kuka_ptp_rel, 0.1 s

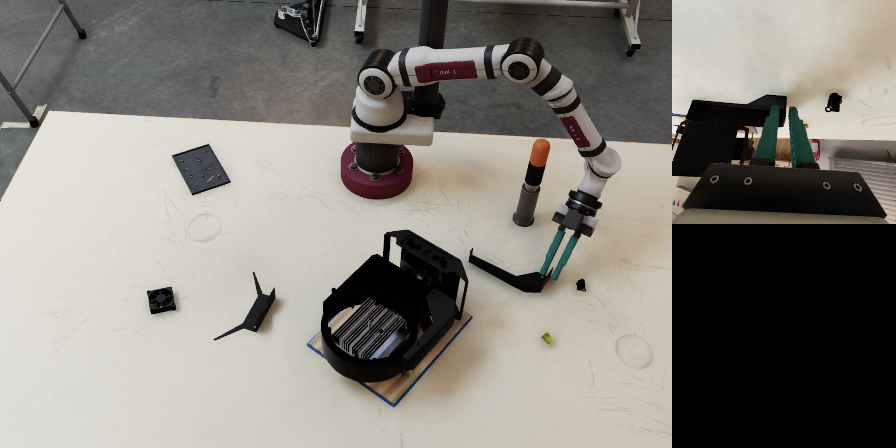R joints -73 63 78 -71 74 116, 289 374 26, 62 -35 -71, 49 87 0, 14. Camera 1338 30 1267, -68 -6 -73, -9 100 0

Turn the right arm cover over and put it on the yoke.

GRIP(2.1)
